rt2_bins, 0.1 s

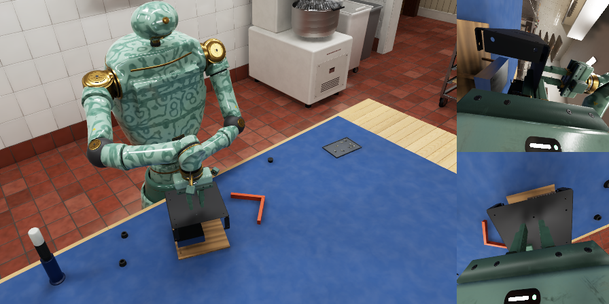R 577 -173 181, 0 0 -100, -35 -94 0, 24. L 514 -120 143, 93 -36 0, 0 0 100, 1. Base. Camera 1364 -574 1008, -67 46 -59, 59 81 -5

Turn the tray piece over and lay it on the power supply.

0 128 128 128 128 128 128 199 131 128 119 128 128 128 255 128 128 128
